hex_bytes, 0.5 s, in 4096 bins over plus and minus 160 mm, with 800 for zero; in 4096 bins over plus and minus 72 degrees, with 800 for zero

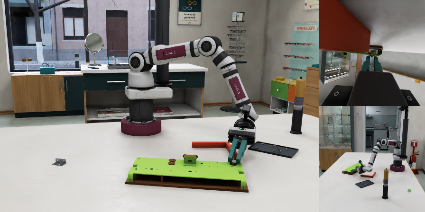R 222 342 900, -37 32 -87, 92 0 -39, 11. Camera 385, 0 20 98, 100 -1 0

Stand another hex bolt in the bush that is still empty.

7598227898108168A3A29
